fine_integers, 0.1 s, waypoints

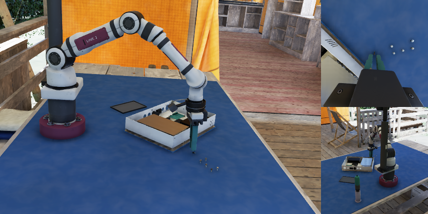R 488 -146 32, 6 0 -100, 9 -100 1, 11. Camera 283 -1167 557, 7 93 -35, 100 -5 8
48812,-14566,3177,31334,1449,926,1110

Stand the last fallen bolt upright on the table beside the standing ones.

48781,-14571,2988,31376,1264,918,1110
